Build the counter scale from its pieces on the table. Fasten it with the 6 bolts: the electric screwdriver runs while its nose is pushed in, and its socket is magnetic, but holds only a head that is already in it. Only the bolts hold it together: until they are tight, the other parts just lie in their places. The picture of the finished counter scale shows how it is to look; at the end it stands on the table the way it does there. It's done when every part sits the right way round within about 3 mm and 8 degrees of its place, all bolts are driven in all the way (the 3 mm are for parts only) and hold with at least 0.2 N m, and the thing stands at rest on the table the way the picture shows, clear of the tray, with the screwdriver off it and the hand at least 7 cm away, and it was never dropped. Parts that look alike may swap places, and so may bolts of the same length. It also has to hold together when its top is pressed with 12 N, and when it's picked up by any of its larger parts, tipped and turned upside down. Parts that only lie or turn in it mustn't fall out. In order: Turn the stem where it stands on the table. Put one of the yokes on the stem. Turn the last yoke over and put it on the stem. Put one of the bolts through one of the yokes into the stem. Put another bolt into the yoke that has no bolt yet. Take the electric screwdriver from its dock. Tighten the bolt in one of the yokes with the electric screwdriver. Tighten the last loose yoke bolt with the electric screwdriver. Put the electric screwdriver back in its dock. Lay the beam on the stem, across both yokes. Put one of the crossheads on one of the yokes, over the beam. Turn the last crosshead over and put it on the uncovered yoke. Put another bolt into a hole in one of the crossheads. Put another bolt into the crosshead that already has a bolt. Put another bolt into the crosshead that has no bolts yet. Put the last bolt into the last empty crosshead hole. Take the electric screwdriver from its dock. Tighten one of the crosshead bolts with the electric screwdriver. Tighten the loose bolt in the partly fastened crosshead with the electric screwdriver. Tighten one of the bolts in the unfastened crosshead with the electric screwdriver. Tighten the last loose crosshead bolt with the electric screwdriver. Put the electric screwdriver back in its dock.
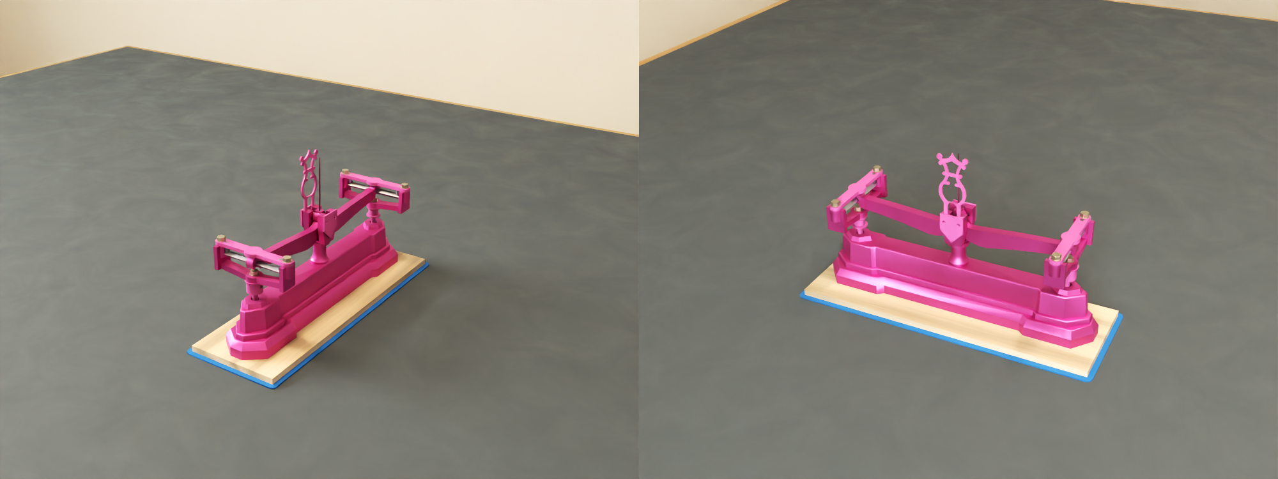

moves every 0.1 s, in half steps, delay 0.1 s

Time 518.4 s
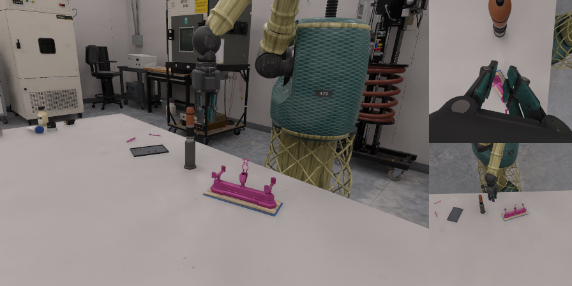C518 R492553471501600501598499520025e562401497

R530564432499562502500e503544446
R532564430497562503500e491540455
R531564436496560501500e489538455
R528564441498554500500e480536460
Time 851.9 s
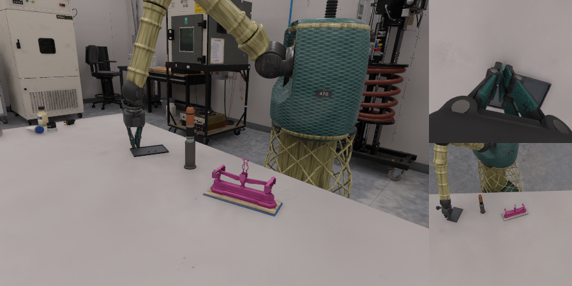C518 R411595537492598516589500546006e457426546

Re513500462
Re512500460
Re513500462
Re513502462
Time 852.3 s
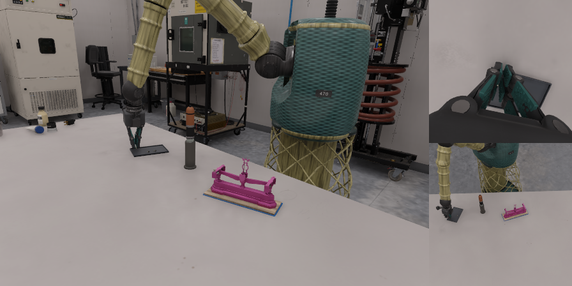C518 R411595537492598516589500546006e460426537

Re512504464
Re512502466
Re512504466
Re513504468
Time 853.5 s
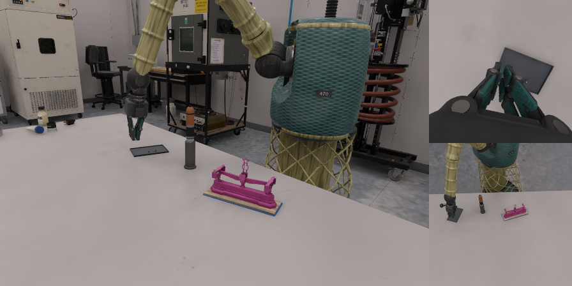C518 R416579521482598506583512554006e478413526

R520442423480480511500
R521444420478476512500
R525448421475474515500
R531454418474474519500
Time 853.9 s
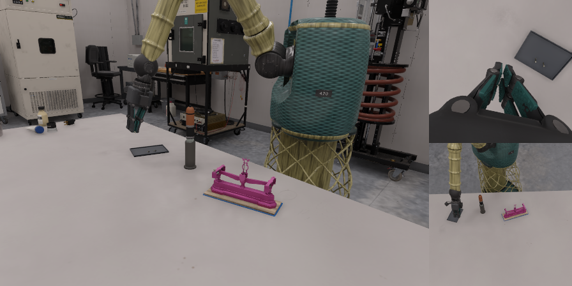C518 R421566503473595486571529564006e485404537

R534460415472472521500
R535462411473470525500
R538466412474472529500e510492506
R544470413478474535500
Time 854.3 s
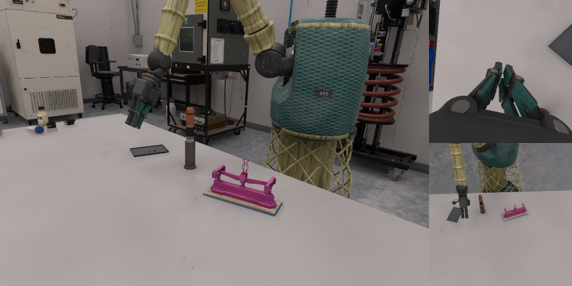C518 R429558484462584462548554569006e487400542

R551476415483476539500
R558482421490478544500
R561490433499484544500
R559496448504490540500e607522359
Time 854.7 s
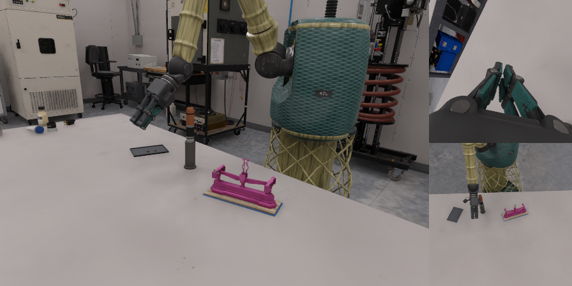C518 R441553467445566449518569571006e505401517

R557500457510492539500e592528390
R563504463517494541500e603534393
R575508462524494546500e626544388
R590510465531496548500e638552393
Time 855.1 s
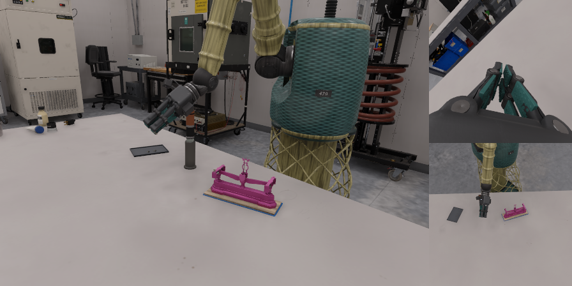C518 R455554459429552453492561579006e529408493

R595512476533498549500e630556409
R594514487532498545500e606556430
R593520493531500542500e578554443
R594522495529500540500e547554449
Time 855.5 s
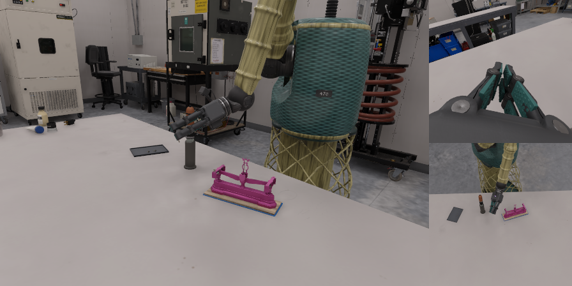C518 R476557455414535463474534591006e553420477

R592526495526500539500e519558452
R588528498521502536500e498566451
R587530503519502534500e505574447
R583530504514502531500e509580446
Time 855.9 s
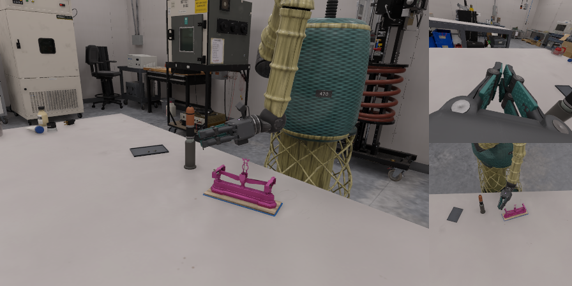C518 R496563455407516468469509595006e556434466

R577532503509502527500e512584450
R554532503505500519500e496574458
R533530502503500514500e490562468
R515524502
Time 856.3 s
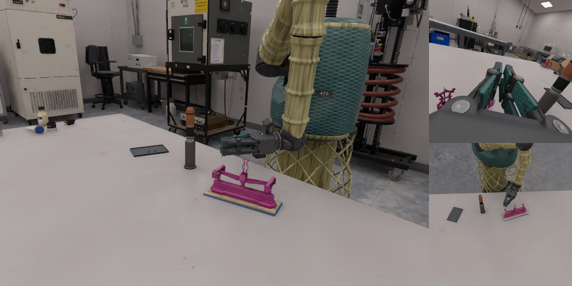C518 R509569456405503470469498595006e557449457

R504516499499500502500
R498508500
hold
hold
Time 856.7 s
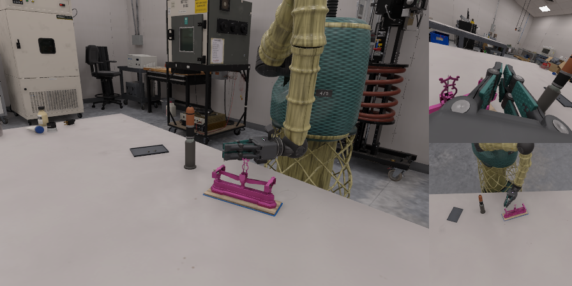C518 R510572456405501470470499595006e557452456

hold
hold
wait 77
R500502502
R500506502
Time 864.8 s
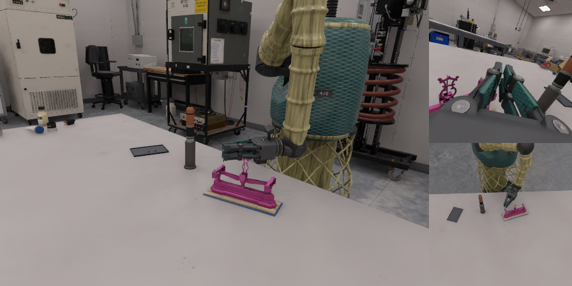C518 R509572456405502469469499595006e557452456

R500508502502500501500
R500508502
R500508502
R500506500500498500500
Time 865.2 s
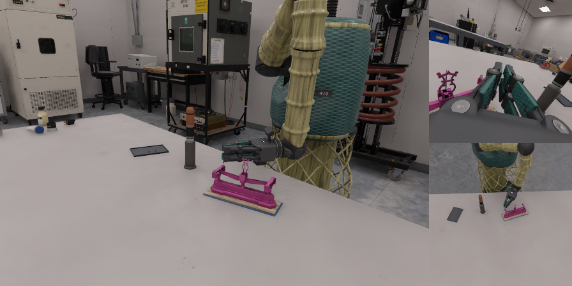C518 R509574457405501469469497595006e557455455

R500504500
hold
hold
R500500500
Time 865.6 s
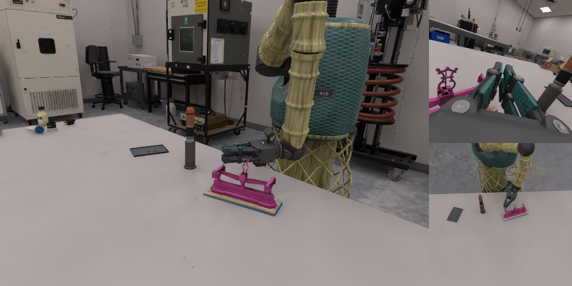C518 R509574457405501469469497595006e557455454

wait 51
R500500500
hold
hold
hold
R500502502
R500504502
R500504500
R500504500
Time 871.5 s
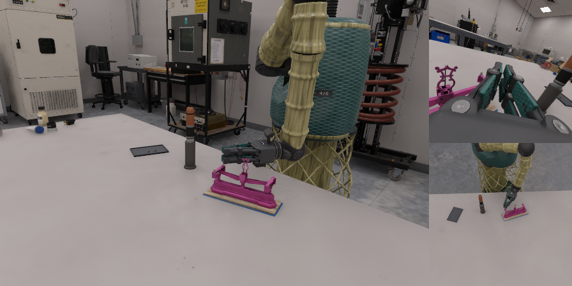C518 R509575457405501469469497595006e557456454

R500500500
hold
hold
hold
hold
